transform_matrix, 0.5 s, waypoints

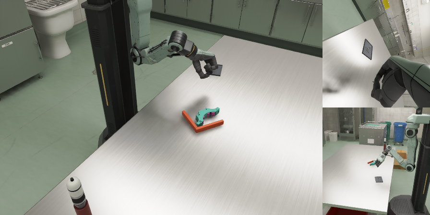R 433 -23 829, 45 -12 -88, 34 94 4, 0, tips 22 48 128, 25 63 131, 8 52 86, -13 49 76. Base. Camera 694 -1130 1542, -33 71 -63, 91 41 -1
matrix: -0.826 0.338 0.451 0.433 0.317 0.940 -0.124 -0.023 -0.466 0.040 -0.884 0.829; gripper: 0.000; thumb: 0.022 0.048 0.128; index: 0.025 0.063 0.131; middle: 0.008 0.052 0.086; ring: -0.013 0.049 0.076
base: 0.000 0.000 0.000

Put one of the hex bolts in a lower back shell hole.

matrix: -0.654 0.236 0.719 0.450 0.176 0.972 -0.158 -0.128 -0.736 0.023 -0.677 0.834; thumb: 0.023 0.049 0.128; index: 0.025 0.062 0.130; middle: 0.008 0.052 0.085; ring: -0.013 0.049 0.077
